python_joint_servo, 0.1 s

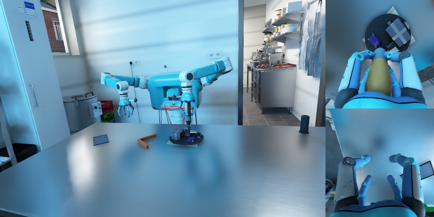R joints 93 74 -84 117 -80 79 -77, 419 -272 120, 0 0 -100, 75 -66 0, 60, tips 0 -37 123, 36 0 123, 0 36 123, -36 0 123. L joints 106 54 -94 84 -73 78 -42, 551 218 168, 8 0 -100, -1 -100 0, 26, tips 0 22 122, 19 0 122, 0 -18 122, -18 0 122. Torso joints 335. Base. Camera 1597 447 483, -91 -33 -24, -32 94 -9
right.servo_j([1.619, 1.296, -1.463, 2.047, -1.397, 1.387, -1.351])
right.gripper.move(0.060)
right.move_thumb(0.000, -0.037, 0.123)
right.move_index(0.036, 0.000, 0.123)
right.move_middle(0.000, 0.036, 0.123)
right.move_ring(-0.036, 0.000, 0.123)
left.servo_j([1.857, 0.951, -1.643, 1.470, -1.272, 1.369, -0.731])
left.gripper.move(0.026)
left.move_thumb(0.000, 0.022, 0.122)
left.move_index(0.019, 0.000, 0.122)
left.move_middle(0.000, -0.018, 0.122)
left.move_ring(-0.018, 0.000, 0.122)
torso.move(0.335)
base.move(0.000, 0.000, 0.000)

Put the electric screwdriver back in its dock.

right.servo_j([1.619, 1.295, -1.463, 2.045, -1.396, 1.388, -1.351])
right.move_thumb(0.000, -0.036, 0.123)
left.servo_j([1.851, 0.948, -1.646, 1.469, -1.273, 1.367, -0.733])
left.gripper.move(0.012)
left.move_thumb(0.000, -0.007, 0.103)
left.move_index(-0.023, -0.004, 0.082)
left.move_middle(0.001, 0.022, 0.088)
left.move_ring(0.021, -0.008, 0.092)
